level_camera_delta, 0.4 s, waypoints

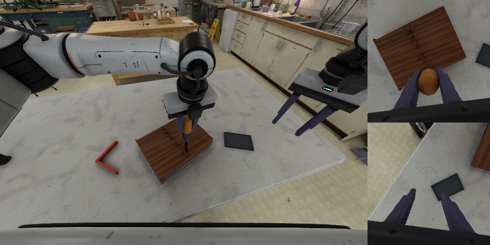R 342 315 252, 0 100 0, -71 0 71, 60. L 8 347 269, -6 99 16, 94 0 35, 37. Base. Head 0 50. Camera 582, 0 77 64, 100 0 0

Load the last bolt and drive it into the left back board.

R500500500 L500505500500500500490 B500500500
